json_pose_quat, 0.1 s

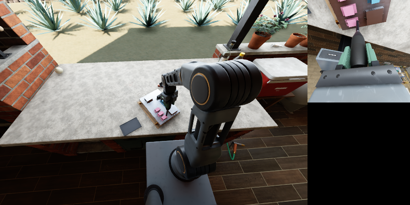R 393 34 215, -15 -9 -98, 53 -85 0, 37. Base. Head -4 54. Camera 13 162 764, 59 -4 -81, -7 -100 0
{"arm": {"position": [0.393, 0.034, 0.215], "rotation": [0.024, 0.958, 0.274, -0.085], "gripper": 0.037}, "base": [0.000, 0.000, 0.000], "head": [-0.069, 0.943]}

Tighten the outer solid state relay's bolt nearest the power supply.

{"arm": {"position": [0.393, 0.034, 0.211], "gripper": 0.000}, "head": [-0.071, 0.943]}
